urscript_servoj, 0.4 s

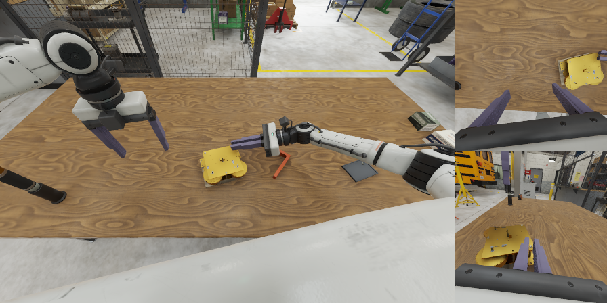R joints 44 51 -71 79 -30 43 -99, 515 -121 81, 25 91 -33, 96 -28 -5, 12. L joints 91 39 -85 102 92 -95 -118, 459 166 209, 0 0 -100, 0 -100 0, 110. Torso joints 370. Base. Head -12 54. Camera 142 -15 570, 58 -12 -81, -21 -98 0
servoj([0.7658, 0.8899, -1.2331, 1.3827, -0.5187, 0.7563, -1.7321]) # right
rq_move(232) # right
servoj([1.5816, 0.6863, -1.4809, 1.7717, 1.5994, -1.6616, -2.0576]) # left
rq_move(35) # left
set_torso([0.370])
set_base([0.000, 0.000, 0.0000])
set_head([-0.2080, 0.9415])

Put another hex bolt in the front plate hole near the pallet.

servoj([0.7750, 0.9386, -1.2322, 1.4115, -0.5383, 0.7732, -1.7326]) # right
set_base([0.000, 0.000, -0.0001])
